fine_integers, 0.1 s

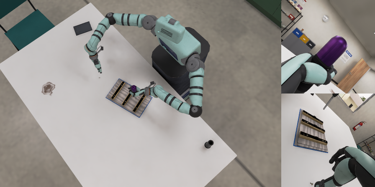R 577 -277 122, 0 0 -100, 40 92 0, 30, tips 12 10 105, 13 67 92, 5 37 63. L 534 41 277, 26 -96 9, -96 -27 -9, 0, tips 30 -51 88, 17 -29 67, 5 -26 64. Base. Camera 830 636 1909, -19 -29 -94, -76 64 -5
57652,-27701,12194,-6419,-30721,-10,2970,1181,964,10523,1313,6664,9224,495,3724,6277,53427,4067,27711,12957,-10857,15150,0,3003,-5066,8774,1654,-2932,6660,457,-2623,6408,0,0,0

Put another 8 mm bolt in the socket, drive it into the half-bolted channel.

57636,-27712,12201,-6418,-30721,-23,2925,1282,649,9363,1410,5662,9141,510,3695,6318,53410,4048,27762,12999,-10897,15122,0,2806,-6165,8172,1670,-3630,4211,551,-3817,4200,3,-21,0
